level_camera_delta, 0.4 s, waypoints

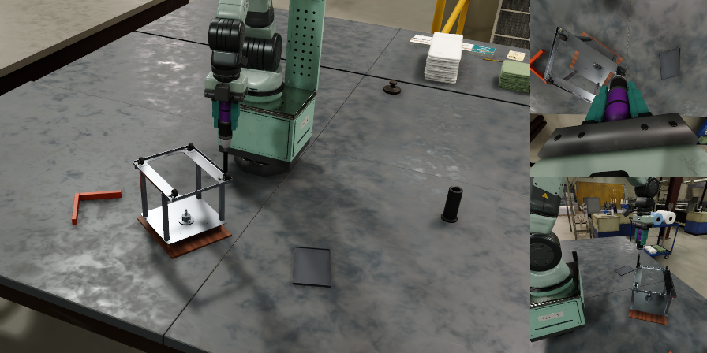R -69 684 1351, 0 100 0, 98 0 -19, 33. Camera 1026, 2 53 85, 100 -4 0

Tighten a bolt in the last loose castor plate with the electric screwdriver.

R500501500500500500467
